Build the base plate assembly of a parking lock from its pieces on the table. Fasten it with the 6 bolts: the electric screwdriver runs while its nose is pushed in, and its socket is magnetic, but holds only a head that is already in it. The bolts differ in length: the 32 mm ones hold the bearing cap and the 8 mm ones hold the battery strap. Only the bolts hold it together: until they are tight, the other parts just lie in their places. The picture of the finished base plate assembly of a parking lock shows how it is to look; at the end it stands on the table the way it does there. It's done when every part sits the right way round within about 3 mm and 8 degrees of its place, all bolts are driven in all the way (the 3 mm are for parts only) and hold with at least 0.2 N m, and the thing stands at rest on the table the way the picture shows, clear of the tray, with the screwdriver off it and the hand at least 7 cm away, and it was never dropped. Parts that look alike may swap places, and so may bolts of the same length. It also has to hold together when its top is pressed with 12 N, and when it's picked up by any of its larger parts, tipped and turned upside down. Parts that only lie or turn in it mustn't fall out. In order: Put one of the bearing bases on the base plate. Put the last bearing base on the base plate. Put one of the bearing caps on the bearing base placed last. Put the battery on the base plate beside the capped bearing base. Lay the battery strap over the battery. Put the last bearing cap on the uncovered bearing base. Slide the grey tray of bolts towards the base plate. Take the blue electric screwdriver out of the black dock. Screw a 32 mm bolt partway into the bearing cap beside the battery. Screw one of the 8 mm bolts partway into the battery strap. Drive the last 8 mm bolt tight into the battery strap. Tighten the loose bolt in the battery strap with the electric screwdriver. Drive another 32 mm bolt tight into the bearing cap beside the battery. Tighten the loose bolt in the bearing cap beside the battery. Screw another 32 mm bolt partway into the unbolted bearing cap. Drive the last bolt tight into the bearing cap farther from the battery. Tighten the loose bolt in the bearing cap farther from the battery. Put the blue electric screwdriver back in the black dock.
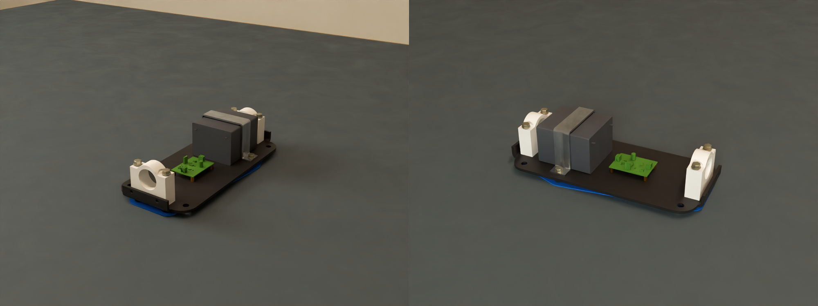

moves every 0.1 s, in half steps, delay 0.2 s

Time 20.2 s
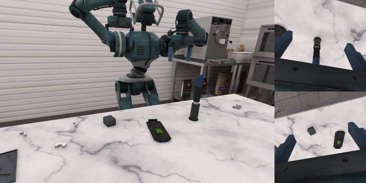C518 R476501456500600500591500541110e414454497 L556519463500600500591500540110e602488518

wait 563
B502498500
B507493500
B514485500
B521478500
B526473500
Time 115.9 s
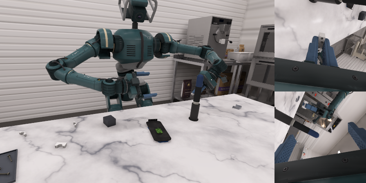C518 R519545437591500540471430565110e400533443 L579562456432568473434427483010e626510545

R517500508500502500460 L422464480524476561500
R531500513500502500460 L422464480528480561500
R542500520500500500460 L425464482528484561500
R546500521500500500460 L431464483526488557500
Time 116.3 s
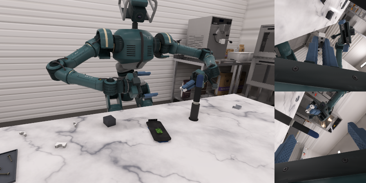C518 R522545438592500539472430565100e403534442 L559553452413535465484413454010e624518541

R542500518500500500463 L439470484525492551500
R529498513 L455478487518496538500
R517500508 L473486493512498523500
L488492497505498511500
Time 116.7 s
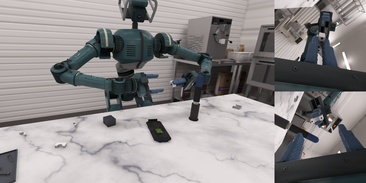C518 R531545443592500540472430565064e409536439 L544546448408505462522426437010e622526537

hold
R500500500
hold
hold
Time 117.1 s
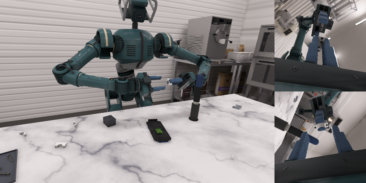C518 R533545443592500540472430565050e410537439 L542544447408500461528429435010e621527536

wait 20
R502500500
R506500503
R513500507
R523498512
R529498513
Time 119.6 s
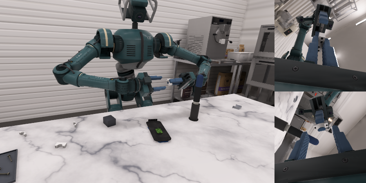C518 R534545444592500540472430565050e411537439 L542544447408500461528429435010e621527536

R527498513
R523500510
R517500508
R510500505
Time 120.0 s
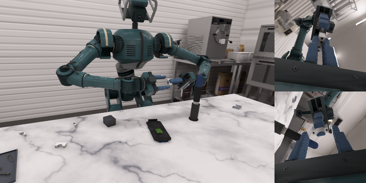C518 R540544447592500540472430565050e416538437 L542544447408500461528429435010e621527536

R504500502
hold
R500500500
R500500500500500500460
R500500500500500500460
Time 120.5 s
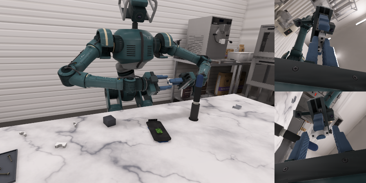C518 R542544447592500540472430565050e417538436 L542544447408500461528429435010e621527536

R500500500500500500460
R500500500500500500464
hold
hold
